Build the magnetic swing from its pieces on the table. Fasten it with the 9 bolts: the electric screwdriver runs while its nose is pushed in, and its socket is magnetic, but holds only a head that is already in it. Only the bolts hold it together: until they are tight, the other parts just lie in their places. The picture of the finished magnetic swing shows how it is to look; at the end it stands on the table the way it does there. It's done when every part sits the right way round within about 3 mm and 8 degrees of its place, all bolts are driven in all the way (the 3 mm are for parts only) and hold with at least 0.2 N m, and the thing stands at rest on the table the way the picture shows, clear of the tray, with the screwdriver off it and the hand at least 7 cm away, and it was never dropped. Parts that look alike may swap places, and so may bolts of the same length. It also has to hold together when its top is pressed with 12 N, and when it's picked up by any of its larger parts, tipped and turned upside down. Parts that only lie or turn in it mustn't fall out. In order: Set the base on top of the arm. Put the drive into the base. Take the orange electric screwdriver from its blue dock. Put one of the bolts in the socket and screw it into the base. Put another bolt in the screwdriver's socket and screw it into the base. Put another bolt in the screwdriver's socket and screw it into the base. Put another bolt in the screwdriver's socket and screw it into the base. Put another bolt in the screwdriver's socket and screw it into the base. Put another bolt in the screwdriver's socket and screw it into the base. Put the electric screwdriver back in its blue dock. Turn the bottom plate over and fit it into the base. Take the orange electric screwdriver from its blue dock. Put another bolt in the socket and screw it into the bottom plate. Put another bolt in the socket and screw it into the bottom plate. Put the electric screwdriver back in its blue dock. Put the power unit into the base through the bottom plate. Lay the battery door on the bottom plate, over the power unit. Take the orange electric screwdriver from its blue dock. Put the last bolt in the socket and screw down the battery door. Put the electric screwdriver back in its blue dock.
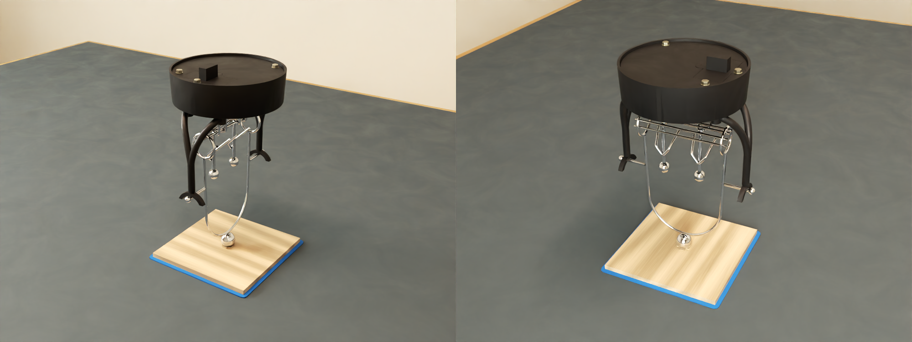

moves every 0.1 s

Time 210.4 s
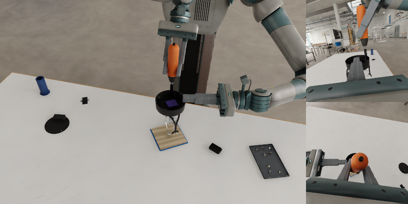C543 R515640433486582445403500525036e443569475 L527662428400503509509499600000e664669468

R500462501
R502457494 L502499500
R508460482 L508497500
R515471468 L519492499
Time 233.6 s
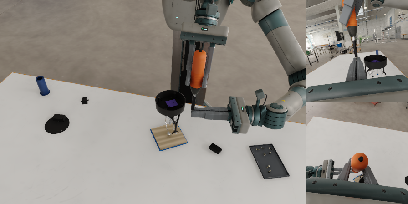C543 R531626400486582445403500525036e462566468 L532658406400500508508500600003e655670463

L500496502
L500497501
hold
hold
L499497501
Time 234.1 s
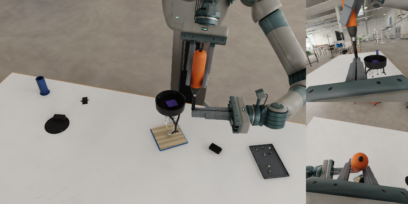C543 R531626400486582445403501525036e461566468 L532658406400500509509500600002e655670463

L498498501
L498500501
hold
L499500502
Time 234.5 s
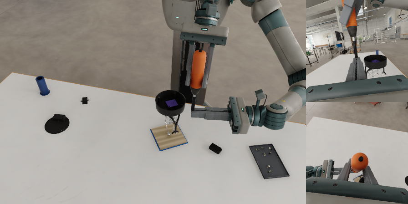C543 R531626400486582445403500525036e462566468 L532658406400500509509500600002e655671463

hold
hold
hold
hold
hold
L500498501
hold
hold
L499498501
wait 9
